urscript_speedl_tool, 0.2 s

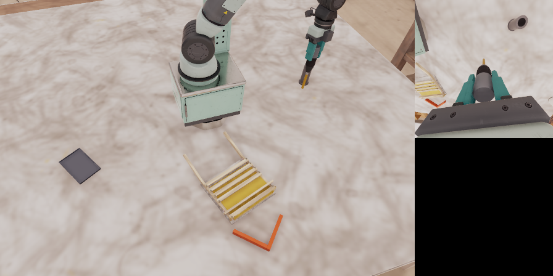R 417 738 1005, -4 99 -11, 83 9 55, 36. Camera 1010, 0 78 62, 100 0 0

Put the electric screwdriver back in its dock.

speedl(in_tool([0.124, 0.169, -0.047, -0.11, 0.07, -0.02]), a=5)
rq_move(254)
